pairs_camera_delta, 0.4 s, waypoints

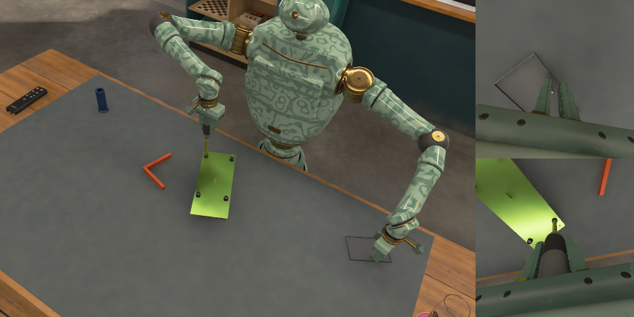R -111 -108 1424, -8 69 72, -85 -43 31, 33. L 480 334 1330, -9 70 71, -74 42 -52, 13. Base. Camera 1930, 9 -69 -71

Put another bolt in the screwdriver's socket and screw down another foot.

R: position x=-1 y=+4 z=+4 rotation rx=+0.0 ry=+0.4 rz=-0.4 grip=-10 | L: position x=+0 y=+1 z=+1 rotation rx=+0.3 ry=+0.2 rz=+0.1 | base forward=+0 left=+0 turn_left=+0.0
